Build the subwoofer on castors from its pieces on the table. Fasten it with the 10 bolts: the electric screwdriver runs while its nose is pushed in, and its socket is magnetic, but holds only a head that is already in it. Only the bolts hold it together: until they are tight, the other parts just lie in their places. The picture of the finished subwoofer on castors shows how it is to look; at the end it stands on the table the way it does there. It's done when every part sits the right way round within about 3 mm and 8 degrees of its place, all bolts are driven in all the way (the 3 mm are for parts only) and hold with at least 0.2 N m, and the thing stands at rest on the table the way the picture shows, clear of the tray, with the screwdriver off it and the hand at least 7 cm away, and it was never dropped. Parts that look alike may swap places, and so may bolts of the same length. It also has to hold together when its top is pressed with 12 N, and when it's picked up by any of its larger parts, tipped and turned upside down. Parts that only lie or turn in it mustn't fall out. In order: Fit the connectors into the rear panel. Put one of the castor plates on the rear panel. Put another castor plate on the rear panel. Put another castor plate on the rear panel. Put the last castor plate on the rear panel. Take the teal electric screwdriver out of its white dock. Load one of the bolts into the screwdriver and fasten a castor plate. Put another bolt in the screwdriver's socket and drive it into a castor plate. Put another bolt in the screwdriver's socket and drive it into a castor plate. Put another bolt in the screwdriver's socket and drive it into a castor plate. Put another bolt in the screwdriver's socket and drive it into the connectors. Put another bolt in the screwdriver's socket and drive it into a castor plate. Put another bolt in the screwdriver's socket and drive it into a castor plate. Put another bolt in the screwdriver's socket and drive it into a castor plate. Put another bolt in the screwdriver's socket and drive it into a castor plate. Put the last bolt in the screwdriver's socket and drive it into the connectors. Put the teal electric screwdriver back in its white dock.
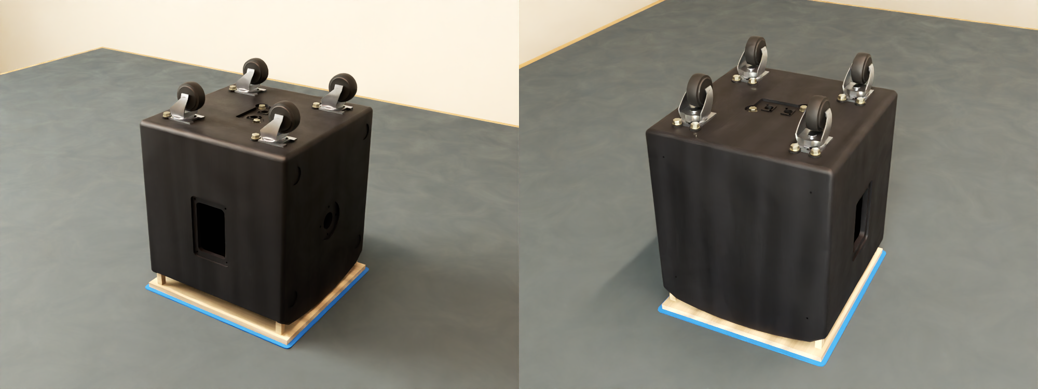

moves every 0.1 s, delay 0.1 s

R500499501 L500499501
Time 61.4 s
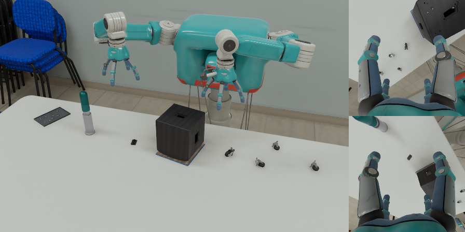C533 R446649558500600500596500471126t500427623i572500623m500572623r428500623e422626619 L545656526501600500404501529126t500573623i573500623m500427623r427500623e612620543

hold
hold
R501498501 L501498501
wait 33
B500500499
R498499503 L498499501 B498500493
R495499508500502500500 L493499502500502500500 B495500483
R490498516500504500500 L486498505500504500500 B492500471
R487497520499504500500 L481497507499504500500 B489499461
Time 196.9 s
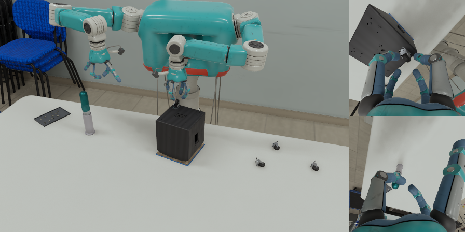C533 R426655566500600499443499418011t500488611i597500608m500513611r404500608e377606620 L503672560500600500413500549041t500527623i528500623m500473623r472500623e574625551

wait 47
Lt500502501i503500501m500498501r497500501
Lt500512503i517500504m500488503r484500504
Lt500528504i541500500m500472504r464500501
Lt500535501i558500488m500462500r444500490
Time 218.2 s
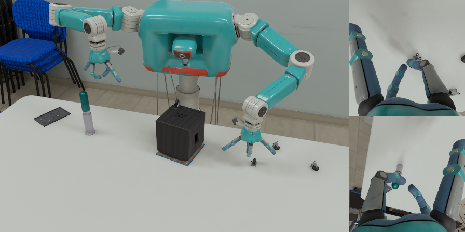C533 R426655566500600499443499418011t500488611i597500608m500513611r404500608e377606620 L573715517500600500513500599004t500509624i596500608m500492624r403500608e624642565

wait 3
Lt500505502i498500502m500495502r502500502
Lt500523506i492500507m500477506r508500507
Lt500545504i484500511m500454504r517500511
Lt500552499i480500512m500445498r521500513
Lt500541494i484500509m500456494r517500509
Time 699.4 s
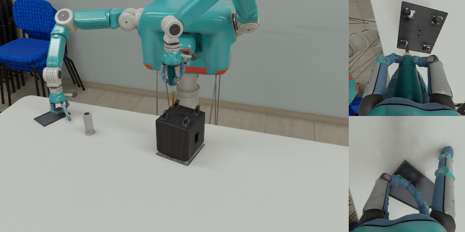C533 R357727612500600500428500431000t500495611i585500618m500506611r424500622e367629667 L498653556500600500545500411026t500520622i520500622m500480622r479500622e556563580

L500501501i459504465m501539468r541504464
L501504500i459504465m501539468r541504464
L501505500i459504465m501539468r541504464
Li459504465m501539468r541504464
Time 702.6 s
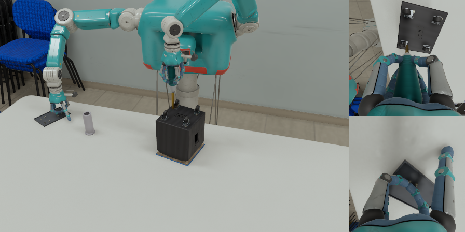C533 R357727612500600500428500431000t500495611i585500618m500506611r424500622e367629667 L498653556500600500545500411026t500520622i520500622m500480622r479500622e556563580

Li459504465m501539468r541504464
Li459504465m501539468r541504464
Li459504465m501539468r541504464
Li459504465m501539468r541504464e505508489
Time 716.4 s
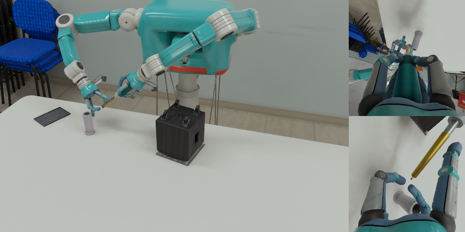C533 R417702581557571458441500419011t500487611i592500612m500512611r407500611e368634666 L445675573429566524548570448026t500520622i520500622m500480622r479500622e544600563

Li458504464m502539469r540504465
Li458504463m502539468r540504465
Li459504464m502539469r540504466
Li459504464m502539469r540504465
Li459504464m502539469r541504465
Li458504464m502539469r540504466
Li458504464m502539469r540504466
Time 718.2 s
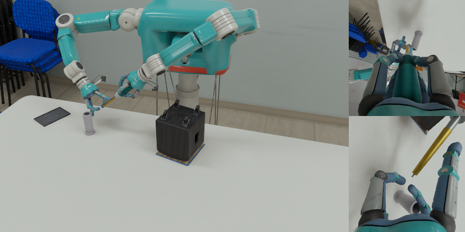C533 R415702582555573459440500420011t500487611i592500612m500512611r407500611e367632667 L446673572429566524549570448026t500520622i520500622m500480622r479500622e546598563

R466497515509502509500 L524476493499501499500i459504464m502539469r540504466
R460497518510502511500 L528474489497502497500i459504464m502539469r540504466
R457498518510503511500 L531474486495503494500i459504464m502539469r540504466
R456501519511503511500 L534473482492504489500i458504464m502539469r540504466
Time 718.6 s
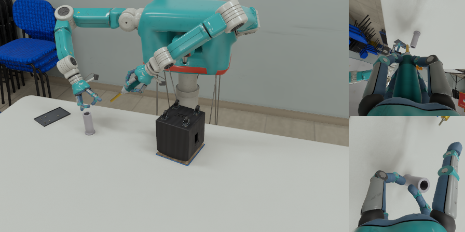C533 R396702589541586469437502422011t500487611i592500612m500512611r407500611e367620669 L458663567433571522550566444026t500520622i520500622m500480622r479500622e555586563

R457505519511503512500 L535473481489506486500i458504464m502539469r540504466
R457510518510503512500 L536475480488508484500i459504464m502539469r540504465
R458514518510504512500 L537476479488509482500i459504464m502539469r540504466
R461518517510503512500 L536477479489509481500i459504464m502539469r540504466
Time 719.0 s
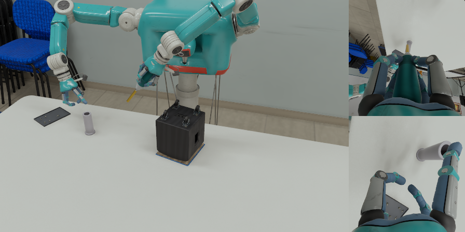C533 R377707597524595482433503426011t500487611i592500612m500512611r407500611e368618668 L475654558453587515556543429026t500520622i520500622m500480622r479500622e559570572

R461521517510503512500 L536477479489510481500i459504464m502539469r540504466
R461523517510504512500 L535477479490510481500i459504464m502539469r540504466
R464522515509503512500 L534477478491510481500i458504464m502539469r540504466
R472519512507502510500 L532479479492510482500i458504464m502539469r540504466
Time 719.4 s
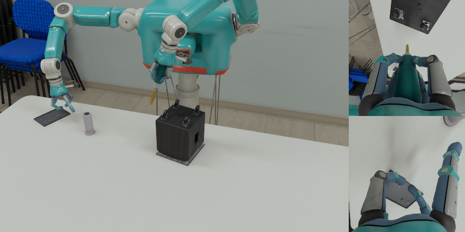C533 R362716604508599494429501430011t500487611i592500612m500512611r407500611e367625667 L489646550478597508554519418026t500520622i520500622m500480622r479500622e558563579

R480515509504502507500 L528481482493509484500i459504464m502539469r540504466e494492511
R490510505502501504500 L521486487495506488500t500469479i459504464m502539469r540504466
R497505503 L513490493497504493500i458504464m502539469r540504466
R500501501 L506495497498502497500i458504463m502539469r540504466
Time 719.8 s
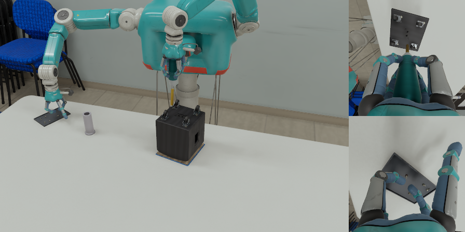C533 R354723607499600499428499431011t500487611i592500612m500512611r407500611e367629666 L500640543499600501546502411026t500520622i520500622m500480622r479500622e557561582

L502496499t500470479i458504463m502539469r540504466
Li458504464m502539469r540504466
L500497501i459504464m502539469r540504466
Lt500469478i458504463m502539468r540504465
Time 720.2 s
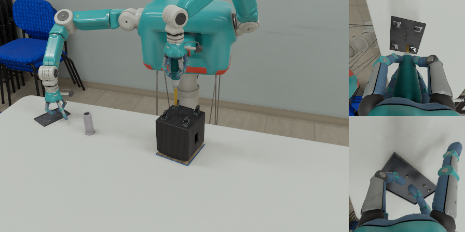C533 R354723607499600499428499431011t500487611i592500612m500512611r407500611e367629666 L501639542500600500545500411026t500520622i520500622m500480622r479500622e557561582

Li458504463m502539468r540504465
Lt500470479i458504464m502539469r540504466
Li459504464m502539469r540504466
Li458504464m502539469r540504466
Li458504463m502539469r540504466
Lt500469478i458504463m502539468r540504465
Li458504463m502539468r540504465
Lt500470479i459504464m502539469r540504466
Li459504464m502539469r540504466
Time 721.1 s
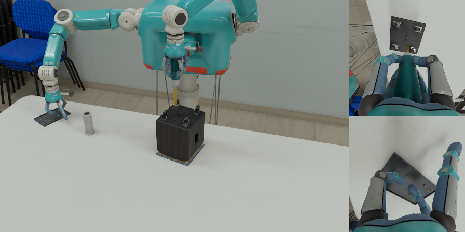C533 R354723607499600499428499431011t500487611i592500612m500512611r407500611e367629666 L501639542500600500545500411026t500520622i520500622m500480622r479500622e557561582

Li458504463m502539469r540504466
Li458504463m502539469r540504466
Lt500469478i458504463m502539468r540504465
Li459504464m502539469r540504466
Lt500470479i459504464m502539469r540504466
L500500501i458504463m502539468r540504465
L500504501i458504463m502539469r540504466e502504495
L500509501i458504464m502539469r540504466
L500513501i459504464m502539469r540504466e501507491
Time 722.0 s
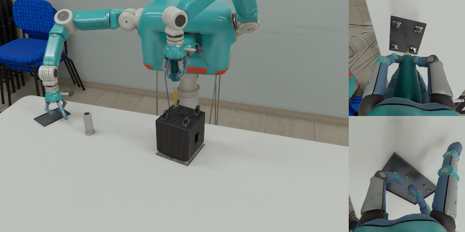C533 R354723607499600499428499431011t500487611i592500612m500512611r407500611e367629666 L501642542500600500545500411026t500520622i520500622m500480622r479500622e557562580

L500515501t500469478i458504463m502539468r540504465
L500513502i458504463m502539469r540504466
L500509502t500470479i458504463m502539469r540504466
L500505501i459504463m502539468r540504465
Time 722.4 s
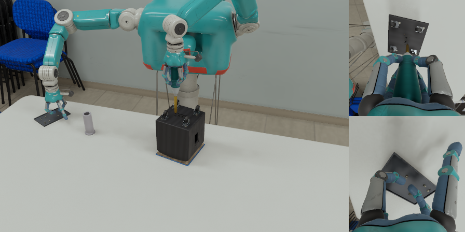C533 R354723607499600499428499431011t500487611i592500612m500512611r407500611e367629666 L501649543500600500545500411026t500520622i520500622m500480622r479500622e557564578

Li459504464m502539469r540504466
Li458504464m502539469r540504466
Li458504463m502539469r540504466
Li458504463m502539469r540504466
Lt500469478i458504463m502539468r540504465
Li459504464m502539469r540504466
Lt500470479i459504464m502539469r540504466
Li458504463m502539469r540504466
Li458504463m502539469r540504466
Lt500469478i458504463m502539468r540504465
Li459504464m502539469r540504466
Lt500470479i459504464m502539469r540504466
Li458504463m502539469r540504466
Li458504463m502539469r540504466
Li458504463m502539469r540504466
Li459504464m502539469r540504466
Li459504464m502539469r540504466
Li458504463m502539469r540504466
Li458504463m502539469r540504466
L501499501i458504463m502539469r540504466
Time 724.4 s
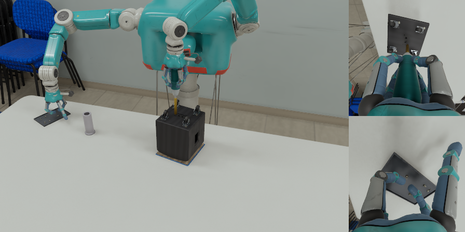C533 R354723607499600499428499431011t500487611i592500612m500512611r407500611e367629666 L501650543500600500545500411026t500520622i520500622m500480622r479500622e556565578

L501500501i459504464m502539469r540504466
L501501501i458504464m502539469r540504466
L501502501i458504463m502539469r540504466
L501504501i458504463m502539469r540504466
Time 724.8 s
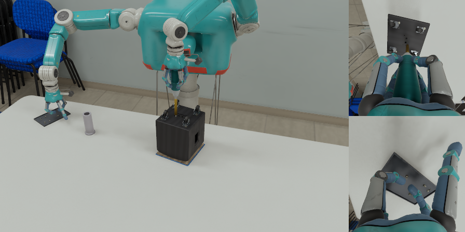C533 R354723607499600499428499431011t500487611i592500612m500512611r407500611e367629666 L501652543500600500545500411026t500520622i520500622m500480622r479500622e556565577

L501504501i458504463m502539469r540504466
L500498501i459504464m502539469r540504466
Li459504464m502539469r540504466
R500499500 Li458504463m502539469r540504466
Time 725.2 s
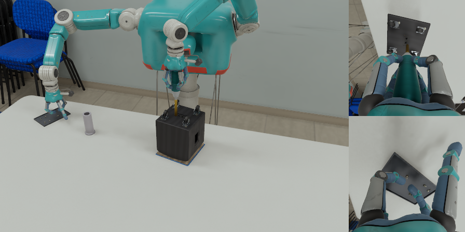C533 R354723607499600499428499431011t500487611i592500612m500512611r407500611e367629666 L501652543500600500545500411026t500520622i520500622m500480622r479500622e556566577

Li458504463m502539469r540504466
Li458504464m502539469r540504466
Li459504464m502539469r540504466
Li458504463m502539469r540504466
Li458504463m502539469r540504466
Li458504463m502539469r540504466
Li459504464m502539469r540504466
Li459504464m502539469r540504466
Li458504463m502539469r540504466
Li458504463m502539469r540504466
Li458504463m502539469r540504466
Li459504464m502539469r540504466
Li459504464m502539469r540504466
Li458504463m502539469r540504466
Li458504463m502539469r540504466
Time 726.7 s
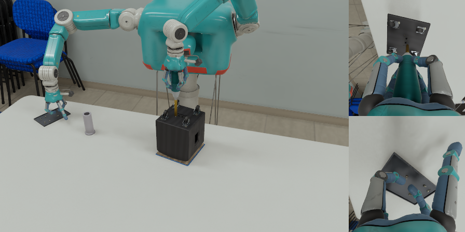C533 R354723607499600499428499431011t500487611i592500612m500512611r407500611e367629666 L501652543500600500545500411026t500520622i520500622m500480622r479500622e556566577

Li458504463m502539469r540504466
Li459504464m502539469r540504466
Li459504464m502539469r540504466
Li458504463m502539469r540504466
L501498501i458504463m502539469r540504466
L501500501i458504463m502539469r540504466
L501501501i459504463m502539468r540504466
L501502501i459504463m502539468r540504466
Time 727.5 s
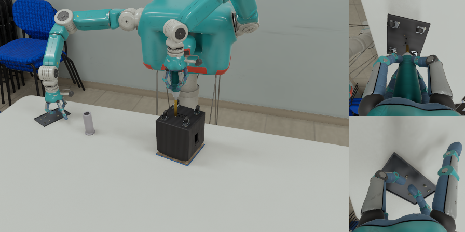C533 R354723607499600499428499431011t500487611i592500612m500512611r407500611e367629666 L501652543500600500545500411026t500520622i520500622m500480622r479500622e556565577

L500503500i459504463m502539468r540504466
Li459504463m502539468r540504466
Li459504463m502539468r540504466
L501501501i459504463m502539468r540504466
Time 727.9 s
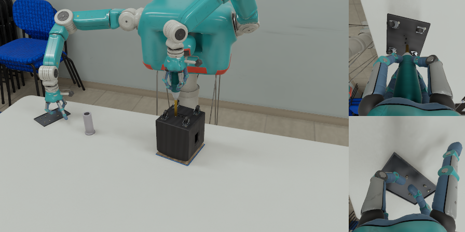C533 R354723607499600499428499431011t500487611i592500612m500512611r407500611e367629666 L501653543500600499545500411026t500520622i520500622m500480622r479500622e556566577

Li459504463m502539468r540504466
Li459504463m502539468r540504466
L501502501i459504463m502539468r540504466
L501503501i459504463m502539468r540504466
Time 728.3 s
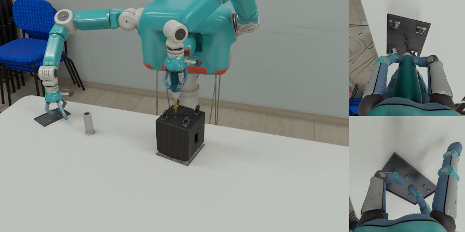C533 R354723607499600499428499431011t500487611i592500612m500512611r407500611e367629666 L501653543500600500545500411026t500520622i520500622m500480622r479500622e556566577

Li459504463m502539468r540504466
Li459504463m502539468r540504466
L500503501i459504463m502539468r540504466
Li459504463m502539468r540504466
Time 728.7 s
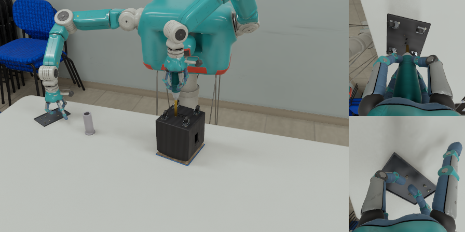C533 R354723607499600499428499431011t500487611i592500612m500512611r407500611e367629666 L501653543500600499546500411026t500520622i520500622m500480622r479500622e556566577

Li459504463m502539468r540504466
L501503500i459504463m502539468r540504466
Li459504463m502539468r540504466
Li459504463m502539468r540504466
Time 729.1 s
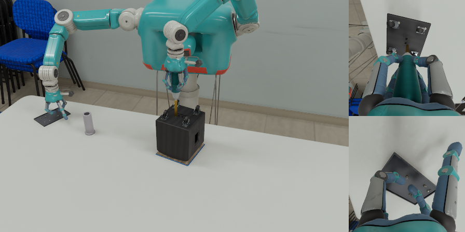C533 R354723607499600499428499431011t500487611i592500612m500512611r407500611e367629666 L501653543500600499546500411026t500520622i520500622m500480622r479500622e556566577

L500503501i459504463m502539468r540504466
Li459504463m502539468r540504466
Li459504463m502539468r540504466
Li459504463m502539468r540504466
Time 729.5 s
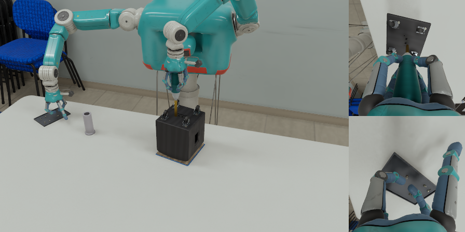C533 R354723607499600499428499431011t500487611i592500612m500512611r407500611e367629666 L501654543500600499546500411026t500520622i520500622m500480622r479500622e556566577

L501503500i459504463m502539468r540504466
Li459504463m502539468r540504466
R500500500 Li459504463m502539468r540504466
R500503500500501500500 L501503501i459504463m502539468r540504466
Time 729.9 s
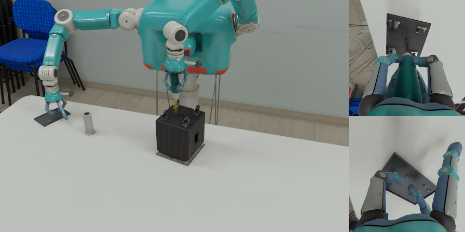C533 R354723607499600499428499431011t500487611i592500612m500512611r407500611e367629666 L501654543500600499546500411026t500520622i520500622m500480622r479500622e556566577

R500504501 Li459504463m502539468r540504466
R500504501500501500500 Li459504463m502539468r540504466
R500504500500502500500 Li459504463m502539468r540504466
R500504500 L500503501t500470480i459504464m502539469r540504467
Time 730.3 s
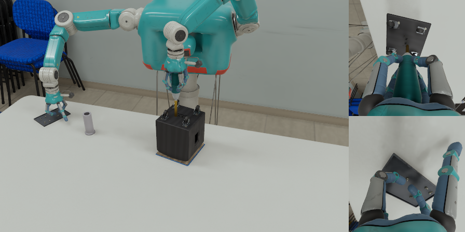C533 R354726607499600499426499432011t500487611i592500612m500512611r407500611e367631665 L501654543500600499546500411026t500520622i520500622m500480622r479500622e556566577

R500504500 Li459504463m502539468r540504466
R500504500 Li459504464m502539469r540504467
R500504500 Li459504464m502539469r540504467
R500504500 Li459504464m502539469r540504467
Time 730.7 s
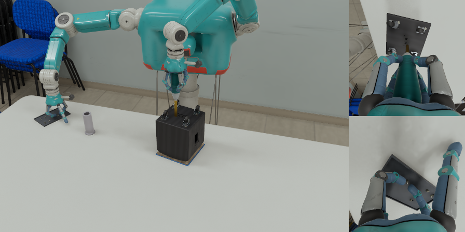C533 R354728607499600499426499433011t500487611i592500612m500512611r407500611e367633665 L501654543500600499546500411026t500520622i520500622m500480622r479500622e556566577

R500504500 L501503501i459504463m502539468r540504466
R500502499 Li459504463m502539468r540504466
R500499500t500500501 Li459504464m502539469r540504467
Rm500501501 Li459504464m502539469r540504467
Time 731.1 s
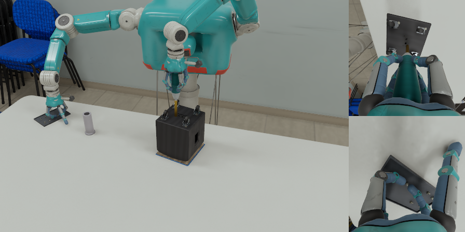C533 R354729607499600499426499433010t500488610i592500612m500512610r407500611e367634665 L501654543500600499546500411026t500520622i520500622m500480622r479500622e556566577

Li459504464m502539469r540504467
Li459504464m502539469r540504467
Rt500500501 Li459504463m502539468r540504466
Li459504463m502539468r540504466
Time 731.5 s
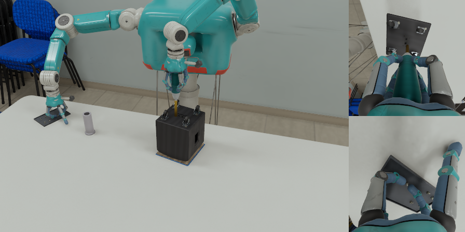C533 R354729607499600499426499433010t500488611i592500612m500512611r407500611e367634665 L501654543500600499546500411026t500520622i520500622m500480622r479500622e556566577

Li459504464m502539469r540504467
R500499500t500499501m500501501 Li459504464m502539469r540504467
Li459504464m502539469r540504467
Rt500499502 Li459504463m502539468r540504466
